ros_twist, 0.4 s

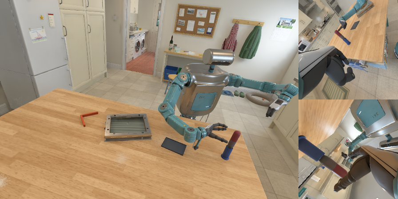R 612 -155 931, 57 82 1, -82 57 7, 96, tips 15 -12 123, 21 105 124, 4 106 125. L 522 270 958, 0 1 -100, -34 94 0, 4, tips 18 -33 106, 18 -61 108, 7 -43 74. Base. Camera 1153 -819 1501, -83 27 -48, 25 96 10

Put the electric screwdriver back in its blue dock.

right_twist: {linear: {x: -0.003, y: -0.003, z: 0.003}, angular: {x: 0.00, y: 0.00, z: 0.00}}
right_gripper: {position: 0.096}
right_thumb: {thumb_x: 0.000, thumb_y: 0.000, thumb_z: 0.000}
right_index: {index_x: 0.000, index_y: 0.000, index_z: 0.000}
right_middle: {middle_x: 0.000, middle_y: 0.000, middle_z: 0.000}
left_twist: {linear: {x: 0.000, y: 0.000, z: 0.000}, angular: {x: 0.00, y: 0.00, z: 0.00}}
left_gripper: {position: 0.004}
left_thumb: {thumb_x: 0.000, thumb_y: 0.000, thumb_z: 0.000}
left_index: {index_x: 0.000, index_y: 0.000, index_z: 0.000}
left_middle: {middle_x: 0.000, middle_y: 0.000, middle_z: 0.000}
cmd_vel: {linear: {x: 0.000, y: 0.000}, angular: {z: 0.000}}
